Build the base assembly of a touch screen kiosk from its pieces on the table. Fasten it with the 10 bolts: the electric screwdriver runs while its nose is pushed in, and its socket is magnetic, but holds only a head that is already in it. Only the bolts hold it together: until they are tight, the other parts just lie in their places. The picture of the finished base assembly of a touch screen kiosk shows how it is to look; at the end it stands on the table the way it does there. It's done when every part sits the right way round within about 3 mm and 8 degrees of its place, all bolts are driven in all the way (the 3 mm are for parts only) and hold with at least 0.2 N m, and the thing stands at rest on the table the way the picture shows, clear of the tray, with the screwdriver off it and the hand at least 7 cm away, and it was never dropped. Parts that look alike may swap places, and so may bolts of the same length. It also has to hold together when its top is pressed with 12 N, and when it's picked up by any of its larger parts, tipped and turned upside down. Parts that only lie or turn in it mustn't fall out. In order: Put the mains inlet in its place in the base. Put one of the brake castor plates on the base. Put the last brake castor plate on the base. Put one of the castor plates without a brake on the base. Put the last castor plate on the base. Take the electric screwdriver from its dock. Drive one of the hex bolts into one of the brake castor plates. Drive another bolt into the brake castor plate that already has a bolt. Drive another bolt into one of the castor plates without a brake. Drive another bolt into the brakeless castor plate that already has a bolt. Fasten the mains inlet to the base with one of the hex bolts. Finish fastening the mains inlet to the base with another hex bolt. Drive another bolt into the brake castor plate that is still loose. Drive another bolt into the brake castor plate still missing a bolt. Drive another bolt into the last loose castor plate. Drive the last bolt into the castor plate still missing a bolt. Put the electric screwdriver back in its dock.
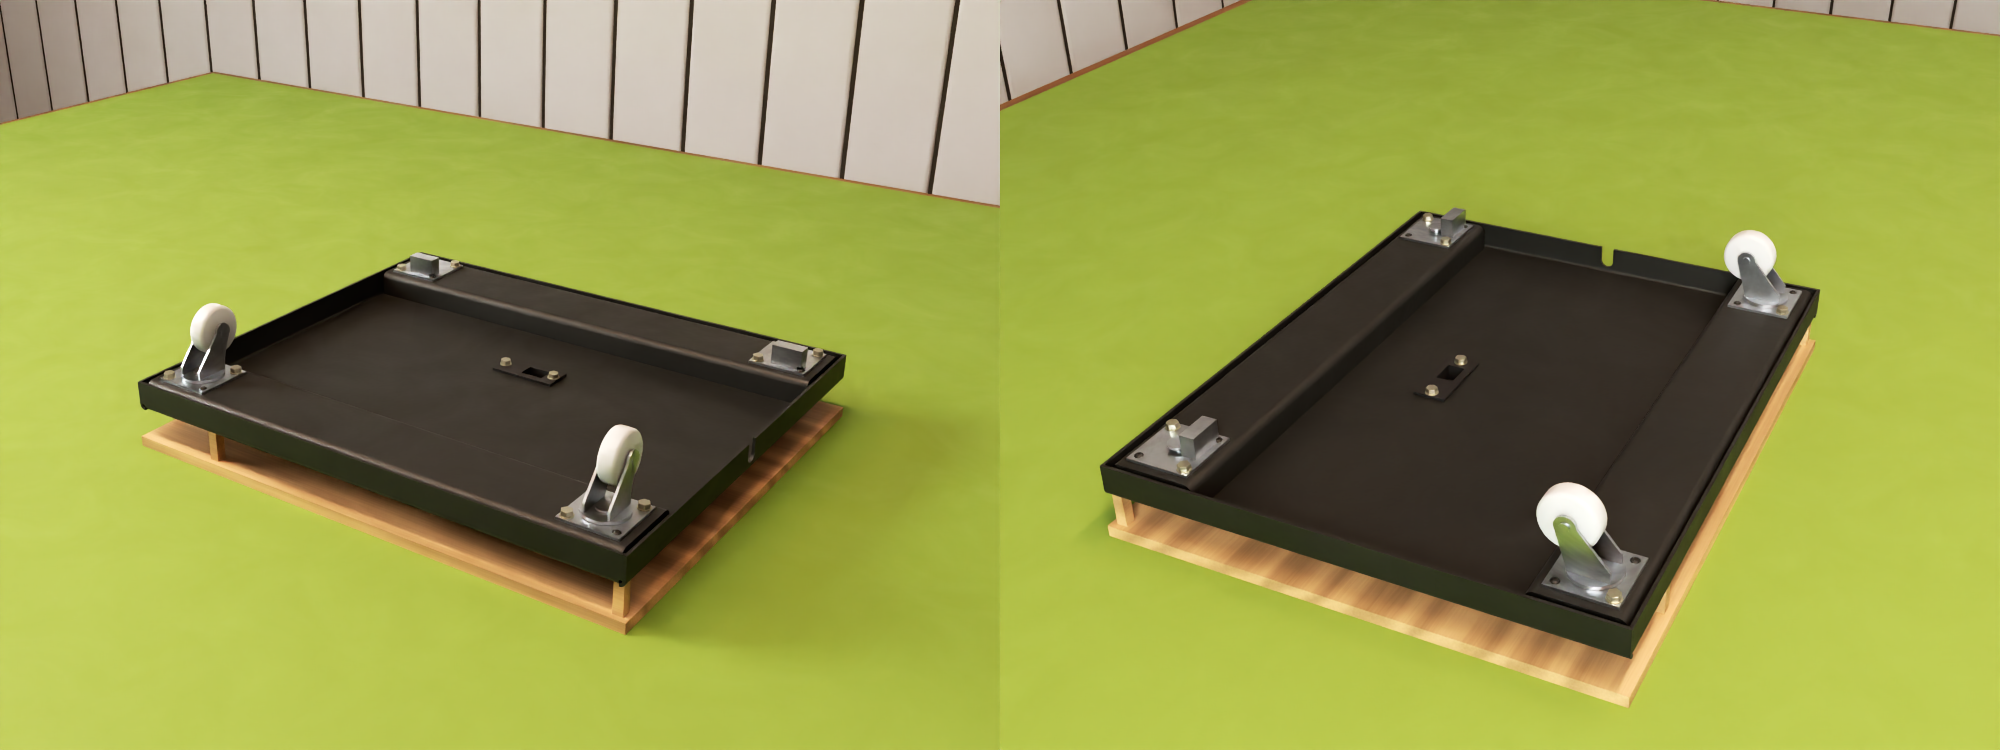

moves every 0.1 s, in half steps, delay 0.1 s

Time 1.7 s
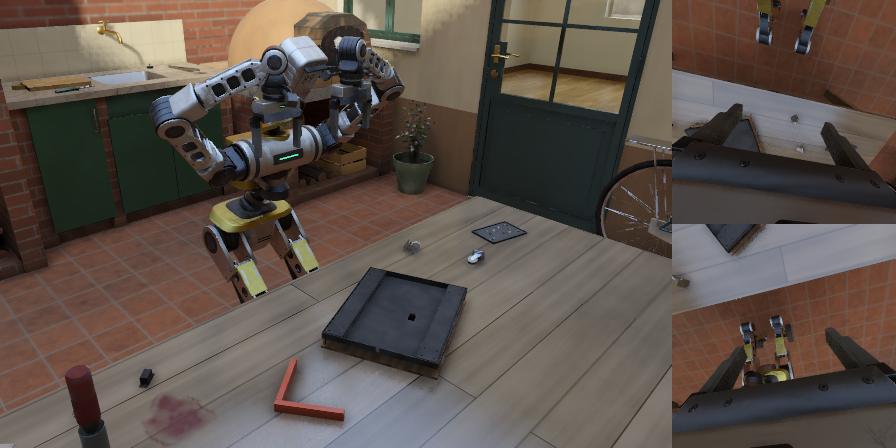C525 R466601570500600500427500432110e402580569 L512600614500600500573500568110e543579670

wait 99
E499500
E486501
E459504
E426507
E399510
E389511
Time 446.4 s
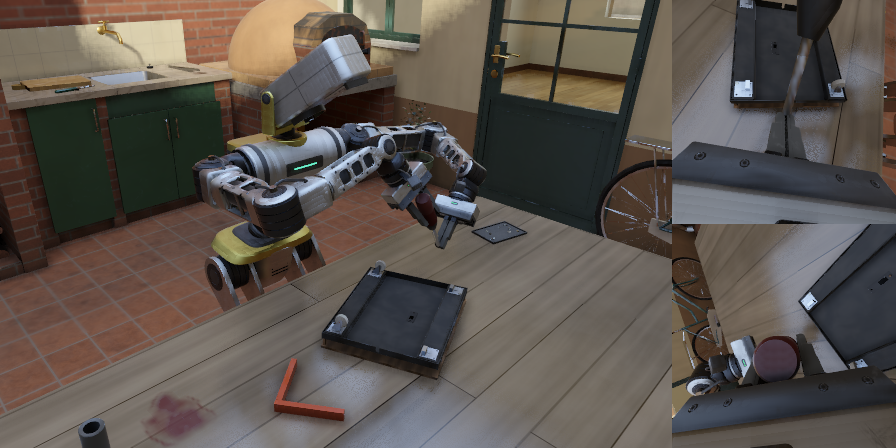C525 R558631536561579509436556447035e476601482 L569659553457572445421500561001e577616654

R497504499518548524500
R499502498509524513500 L500498500
R499502498502508503500
hold
L500500500500500500500
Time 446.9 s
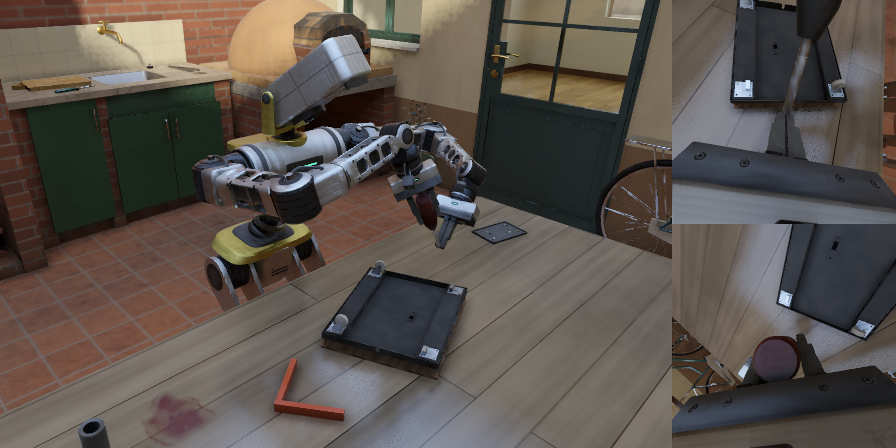C525 R557631535542591502409542491035e482598488 L569659553457572445421500561001e577616654

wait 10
L500498500
hold
hold
hold
hold
hold
hold
hold
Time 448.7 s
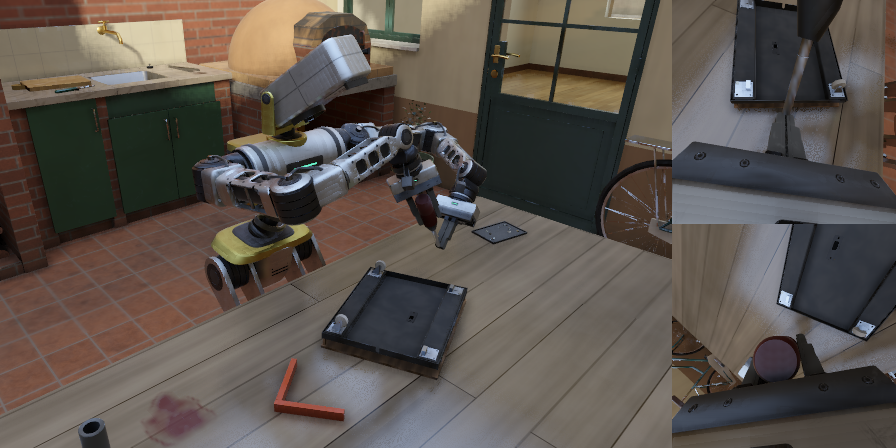C525 R557631535542591502410542492035e482598488 L569659553457572445421500561001e577616654

hold
hold
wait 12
L500500500500500500514
hold
hold
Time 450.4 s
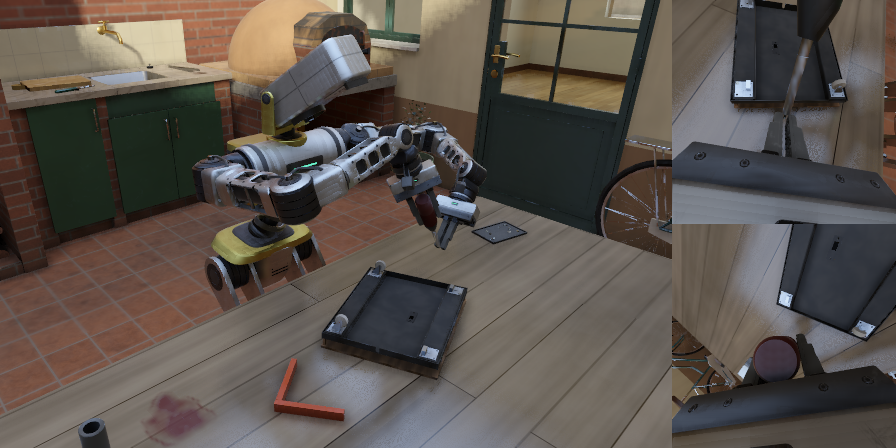C525 R557632535542591501410542492035e482598488 L569660553457572445421500561015e577616654

hold
hold
L505500508
R500496500 L512500519500500500496
R499492498500498500500 L529504538504502495500
R497486492497494499500 L549512561508502490500
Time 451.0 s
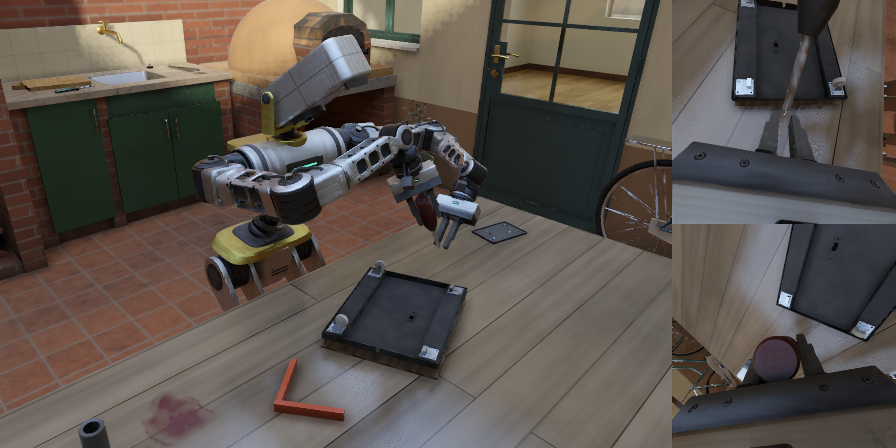C525 R557632535542591501410542492035e482598488 L570659554457572445421500561015e577615655

R506490491490478499500 L561516577513502487500
R519498493480456499500 L565520582516504485500
R528506496475442497500 L566524584516506485500
R531506497472438497500 L566524584516506485503
R529508498472438497500 L566520584517504482500
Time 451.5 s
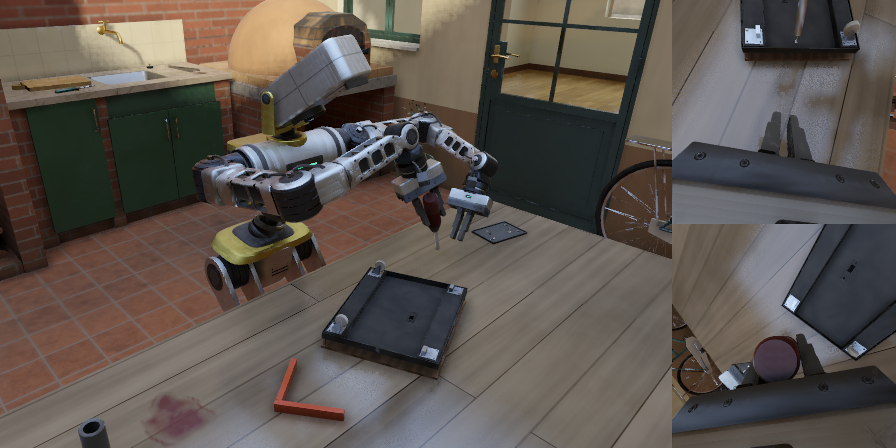C525 R561631533542591502417540461035e483597489 L586664575465582455423502564011e572610663

R529508498472436497500 L567518583517504482495
R529508498473436496500 L566518581518506484500e490500511
R531508497472436497500 L566518581518506484500
R530508495472438497500 L567518583518504484500
R529506498472438497500 L569518586518504484500
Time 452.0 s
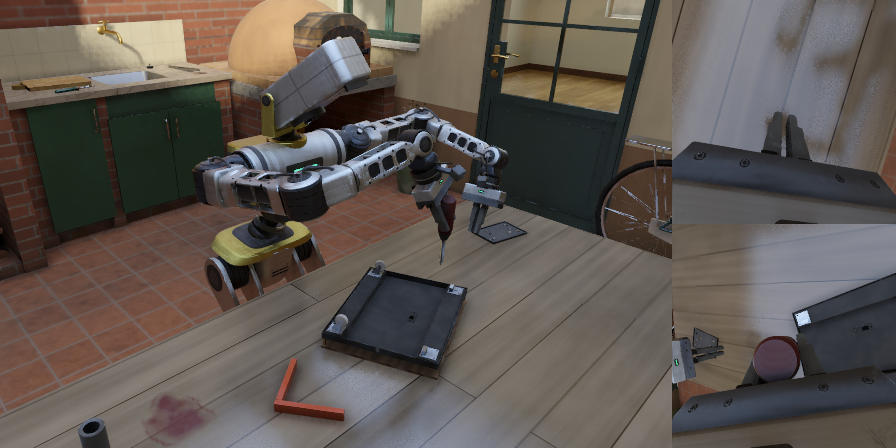C525 R569634533543590504457524413035e486599492 L604669597477593470427504568007e569608666

R528510496472438497500 L569520586518506484500
R528512496473442496500 L571520585519506485500
R519514497481458496500 L570520583519506485500
R509516499489476498500 L567520583516506485500
R503512501 L559518576515504486500
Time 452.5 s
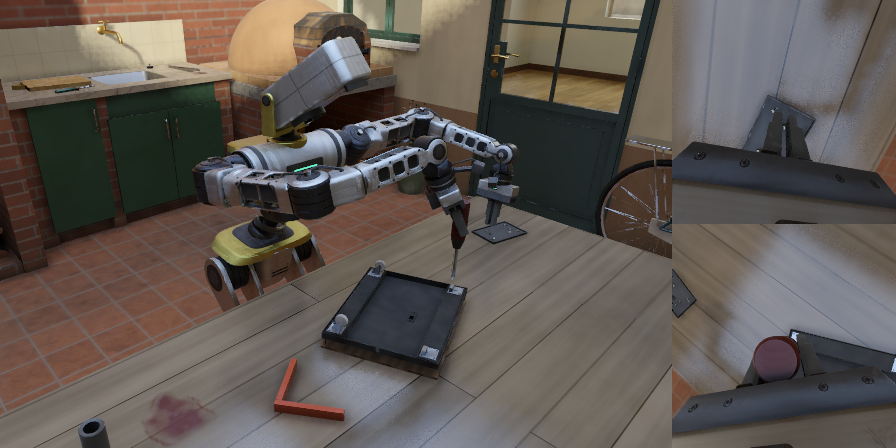C525 R576636532544590505504503400035e490600496 L621674618488598485430502572007e569608666

R500504500500498500500 L551514569516504488500
L541510552512504490500
L531506537509502492500
L517504520
hold
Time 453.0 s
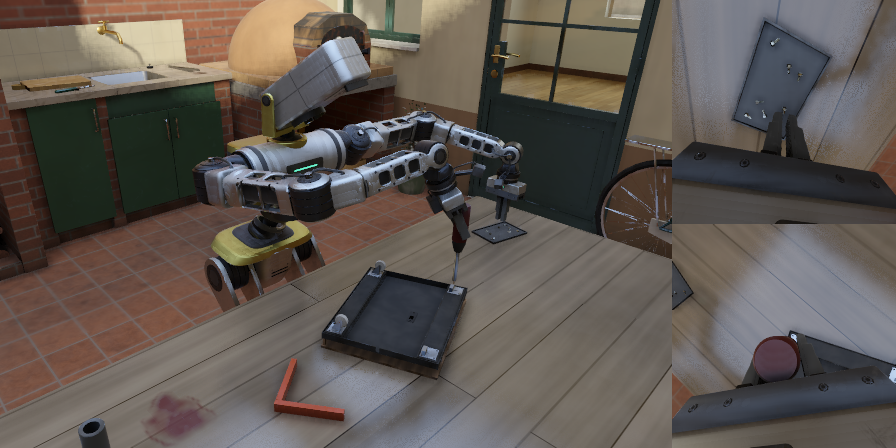C525 R577639532544590505511500401035e490601496 L636678637499600499433500575007e571610664

hold
hold
hold
hold
hold
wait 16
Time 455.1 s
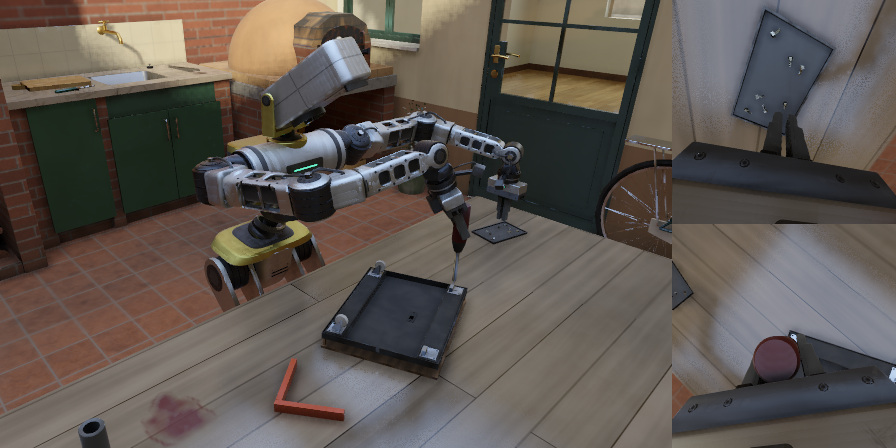C525 R577639532544590505511500401035e490601496 L636678637500600499433500574007e571610664

hold
hold
hold
hold
hold
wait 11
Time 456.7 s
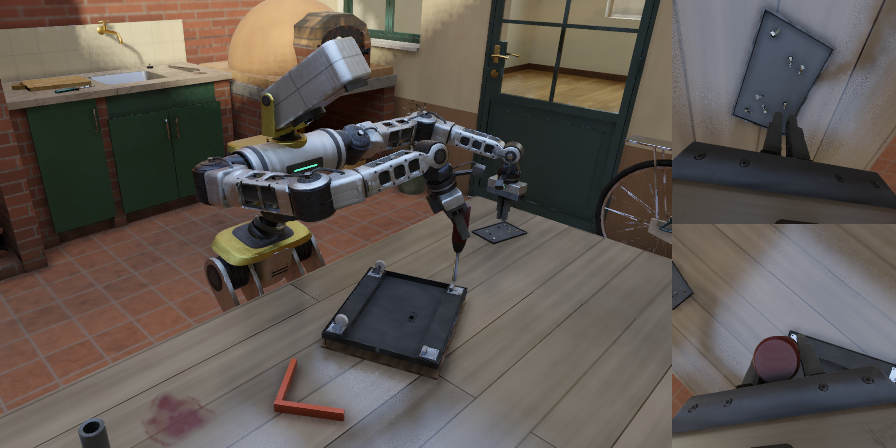C525 R577639532544590505511500401035e490601496 L636678637500600499433500574007e571610664

hold
hold
hold
hold
hold
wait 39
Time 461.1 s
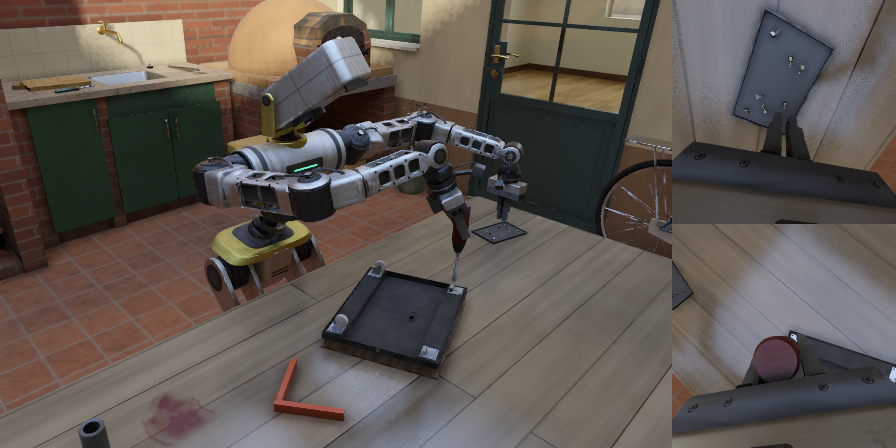C525 R577639532544590505511500401035e490601496 L636678637500600499433500574007e571610664

hold
hold
hold
hold
hold
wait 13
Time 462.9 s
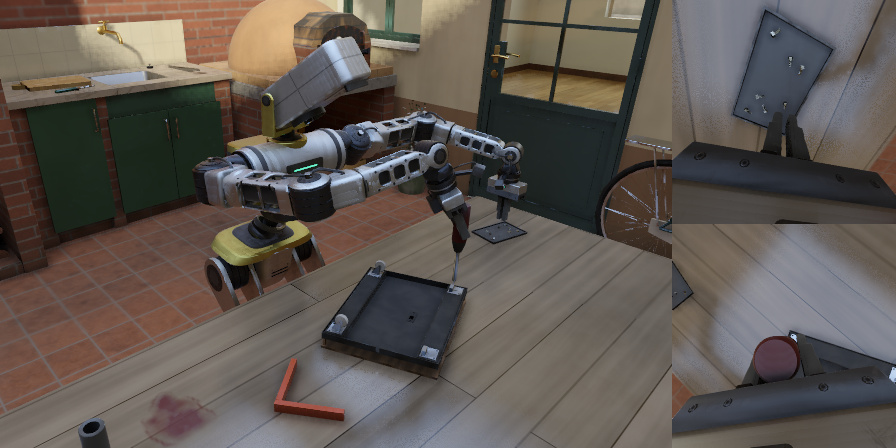C525 R577639532544590505511500401035e490601496 L636678637500600499433500574007e571610664

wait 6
R498498501
R497500502
R496502500
R494504502
R496504500501500502500
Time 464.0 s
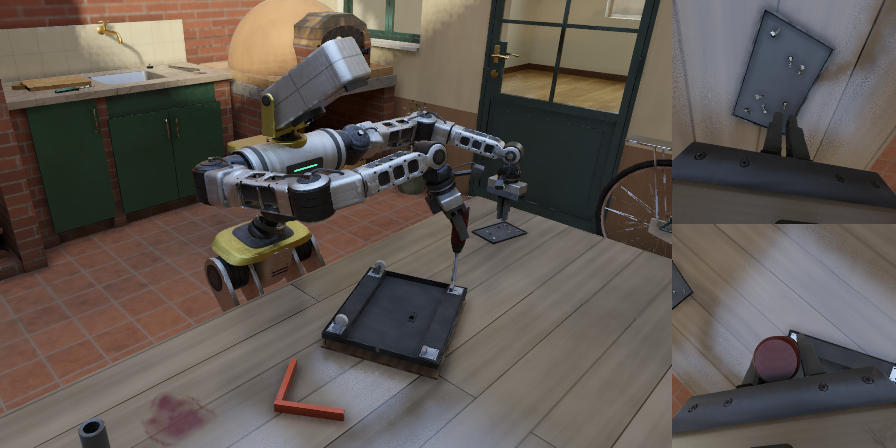C525 R576639532544590505511500401035e490601496 L636678637500600499433500574007e571610664

R498504501
R500504500
R500506500
R500504500
R500504500
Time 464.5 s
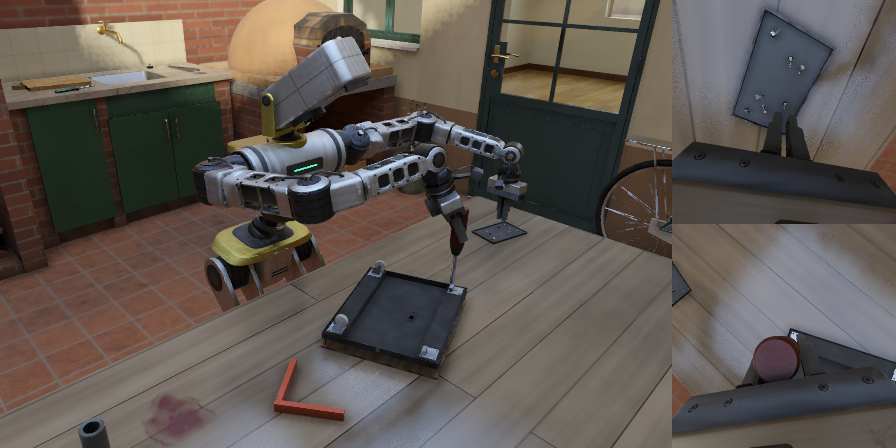C525 R576641532543590506511501401035e489602496 L636678637500600499433500574007e571610664

hold
hold
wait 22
R498500501 L501504502
R500504500 L501512502502498499500
R500508500 L501520502502494499500
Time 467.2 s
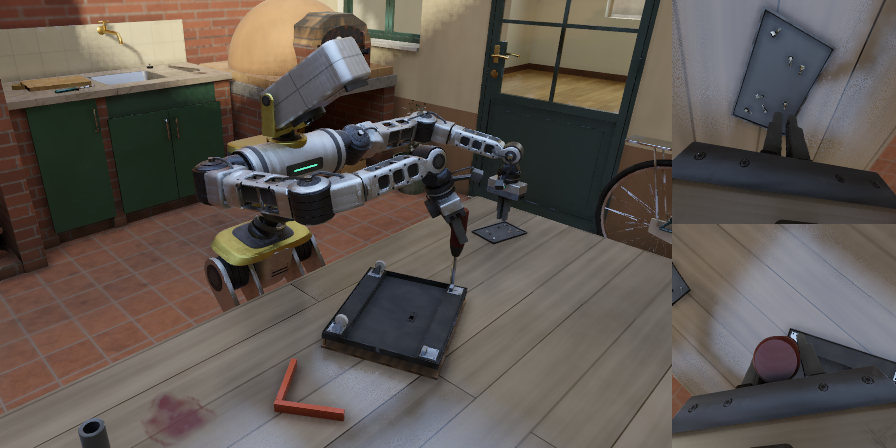C525 R576642532543590506511501401035e489602495 L637678637500600499433500574007e571610664

R500508500 L500526500500494500500
R500510500 L501524502500494500500
R500514500 L502518499
R500514500 L502510499
L500508500
